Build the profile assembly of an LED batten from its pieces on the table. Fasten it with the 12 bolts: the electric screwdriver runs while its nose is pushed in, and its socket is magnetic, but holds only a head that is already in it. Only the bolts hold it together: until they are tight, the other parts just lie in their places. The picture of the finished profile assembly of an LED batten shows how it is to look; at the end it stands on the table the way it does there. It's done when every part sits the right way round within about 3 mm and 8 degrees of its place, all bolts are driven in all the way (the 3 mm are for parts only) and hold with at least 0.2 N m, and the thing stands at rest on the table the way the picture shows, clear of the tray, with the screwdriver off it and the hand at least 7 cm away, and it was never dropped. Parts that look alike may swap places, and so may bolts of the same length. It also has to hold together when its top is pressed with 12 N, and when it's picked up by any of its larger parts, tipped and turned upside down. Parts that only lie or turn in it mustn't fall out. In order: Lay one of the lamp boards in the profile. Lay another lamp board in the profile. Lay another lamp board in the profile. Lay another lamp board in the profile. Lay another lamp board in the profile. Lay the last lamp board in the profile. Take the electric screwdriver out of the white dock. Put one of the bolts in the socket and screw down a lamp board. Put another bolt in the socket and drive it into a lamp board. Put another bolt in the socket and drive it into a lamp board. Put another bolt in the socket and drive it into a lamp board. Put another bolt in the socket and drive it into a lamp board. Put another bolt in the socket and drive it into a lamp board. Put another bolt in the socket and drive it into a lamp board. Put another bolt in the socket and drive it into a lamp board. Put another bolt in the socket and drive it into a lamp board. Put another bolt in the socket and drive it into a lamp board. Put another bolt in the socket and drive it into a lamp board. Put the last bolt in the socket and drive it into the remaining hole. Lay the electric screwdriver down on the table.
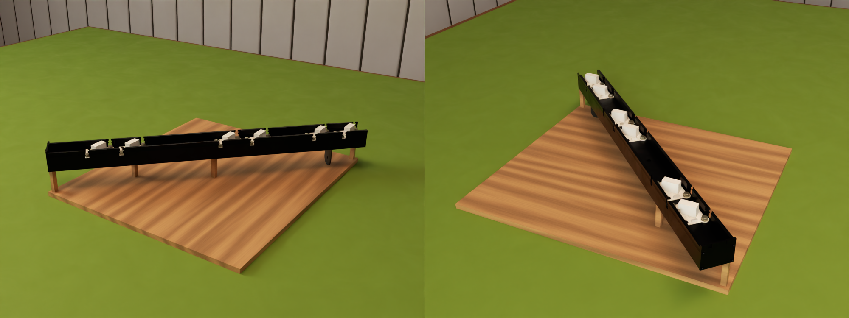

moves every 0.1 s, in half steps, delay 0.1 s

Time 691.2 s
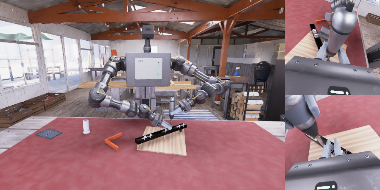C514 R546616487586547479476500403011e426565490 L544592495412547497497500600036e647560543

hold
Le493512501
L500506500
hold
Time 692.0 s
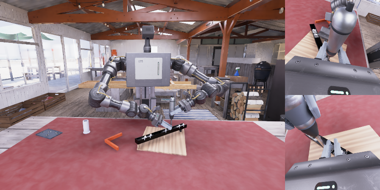C514 R546616487586547479476500403011e426565490 L544592495412547497497500600036e646561543

hold
L500506500
hold
hold
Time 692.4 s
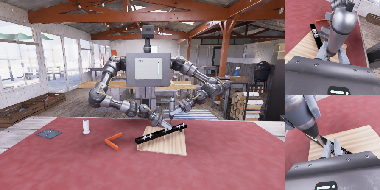C514 R546616487586547479476500403011e426565490 L544592495412547497497500600036e646562543

hold
L500502500
L500498500
L500496500
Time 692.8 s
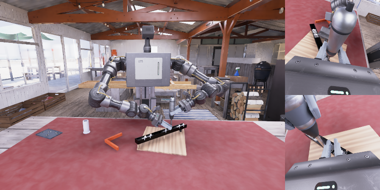C514 R546616487586547479476500403011e426565490 L544592495412547497497500600036e646561543

L501496499
hold
L501504499
L500506500
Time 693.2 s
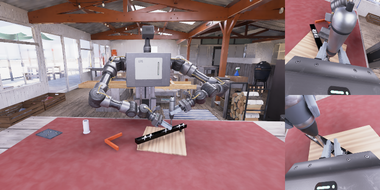C514 R546616487586547479476500403011e426565490 L544592495412547498497500600036e646561543

L500510500
hold
hold
R500512500
